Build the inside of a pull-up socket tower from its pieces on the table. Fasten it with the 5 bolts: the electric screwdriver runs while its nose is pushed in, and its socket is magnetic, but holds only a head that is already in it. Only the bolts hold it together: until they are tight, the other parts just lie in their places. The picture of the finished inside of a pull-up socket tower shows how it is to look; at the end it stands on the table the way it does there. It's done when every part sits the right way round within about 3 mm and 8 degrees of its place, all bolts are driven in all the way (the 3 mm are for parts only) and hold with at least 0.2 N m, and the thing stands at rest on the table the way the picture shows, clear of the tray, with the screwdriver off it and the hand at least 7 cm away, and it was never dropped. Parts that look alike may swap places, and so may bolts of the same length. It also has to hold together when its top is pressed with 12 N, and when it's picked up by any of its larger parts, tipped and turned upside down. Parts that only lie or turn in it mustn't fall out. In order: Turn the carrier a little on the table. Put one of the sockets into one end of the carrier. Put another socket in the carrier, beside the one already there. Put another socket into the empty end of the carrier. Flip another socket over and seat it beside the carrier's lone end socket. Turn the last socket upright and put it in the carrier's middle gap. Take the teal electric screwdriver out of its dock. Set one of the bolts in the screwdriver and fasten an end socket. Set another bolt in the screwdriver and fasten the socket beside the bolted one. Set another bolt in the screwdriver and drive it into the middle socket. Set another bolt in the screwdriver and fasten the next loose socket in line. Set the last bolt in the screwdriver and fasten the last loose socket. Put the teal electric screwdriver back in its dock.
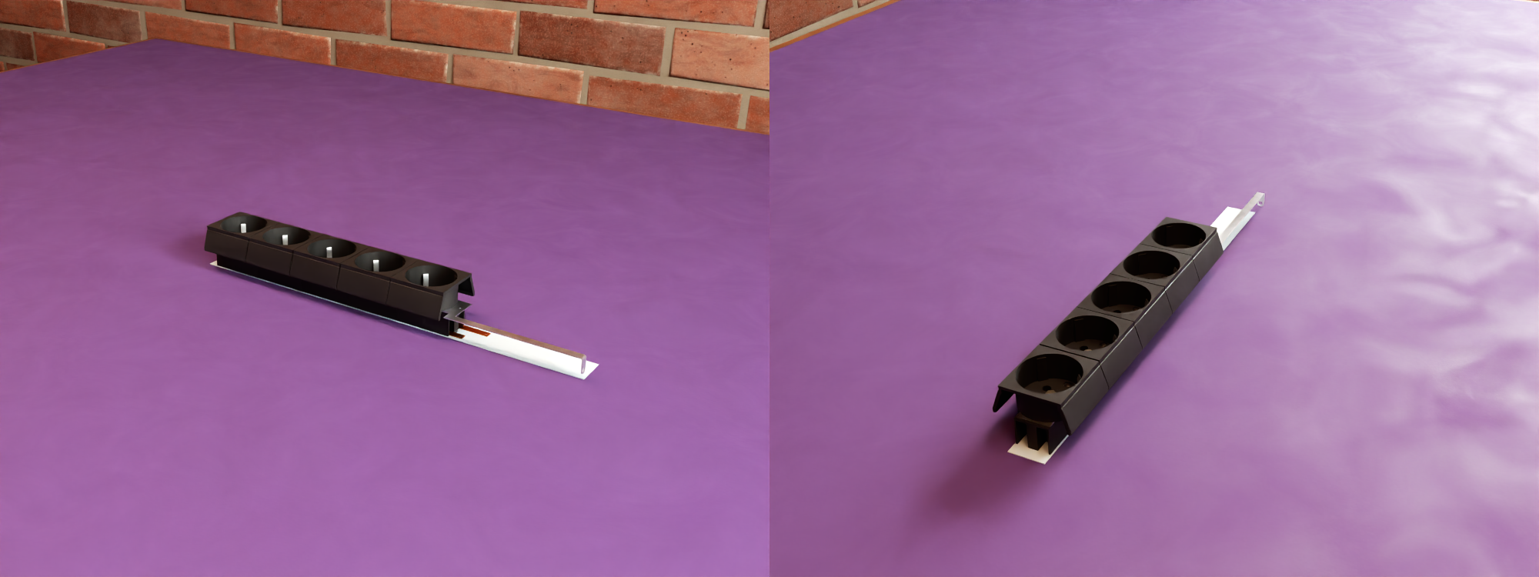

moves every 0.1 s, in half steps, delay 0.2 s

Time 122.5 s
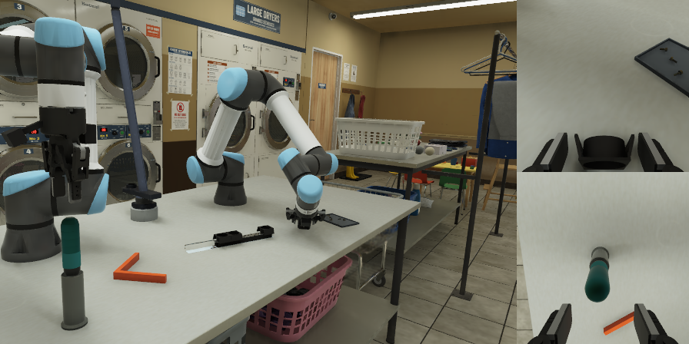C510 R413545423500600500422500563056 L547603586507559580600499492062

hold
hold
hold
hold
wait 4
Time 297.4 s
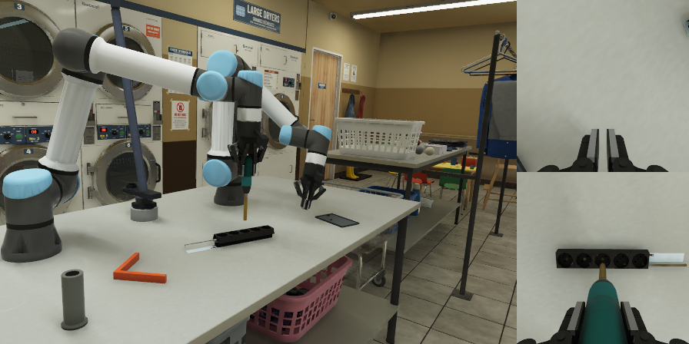C510 R494552546499600501416500445032 L552592602482596477404478482008

L573502577524440489500
L563510567522448490500
L550522555517458491500
L533534535512472493500
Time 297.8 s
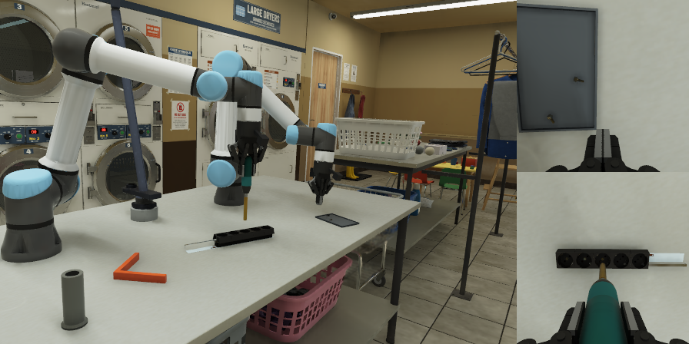C510 R494552546499600501416500445032 L567592620495599491422490438000

L516538515507486496500
L506534506503494497500
L501524502
hold
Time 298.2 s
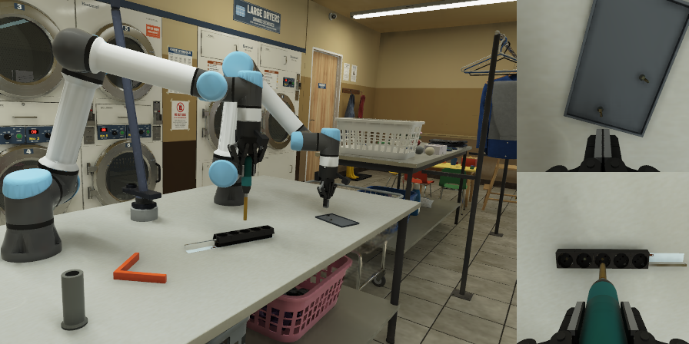C510 R494552546499600501416500445032 L575598628500600499437499422000

L500504500
hold
hold
hold
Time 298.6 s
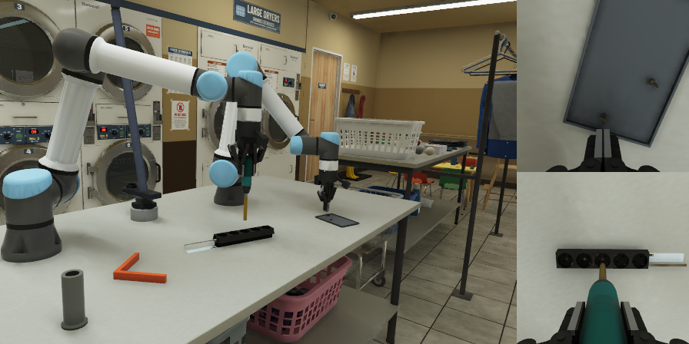C510 R494552546499600501416500445032 L575601628501600499438500422000

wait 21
L498504499
L498510499
L500514500
L502514499
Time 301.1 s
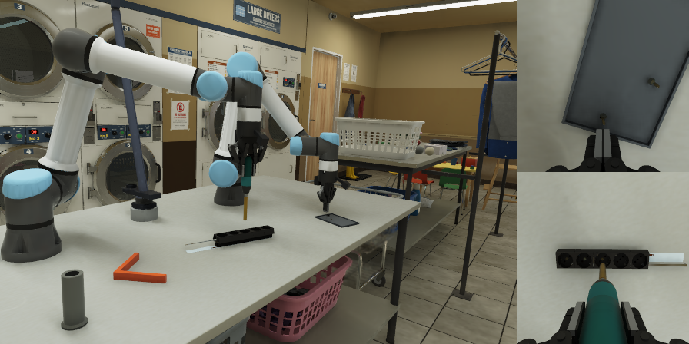C510 R494552546499600501416500445032 L575602628501600499438500422000

L506510495
L509506490
L514502488
L517498486
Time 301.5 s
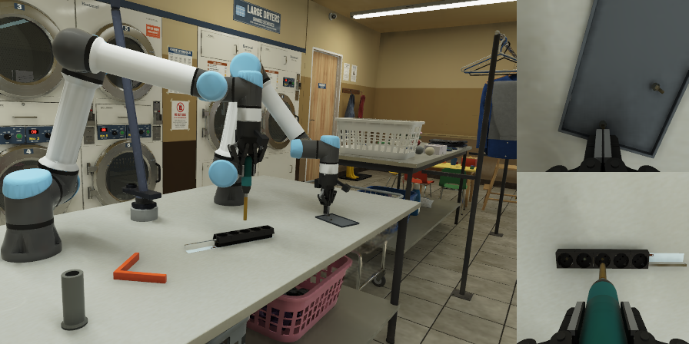C510 R494552546499600501416500445032 L576604627501600499438500422000

L514500488
L511500491
L508498494500500500511
L503492497
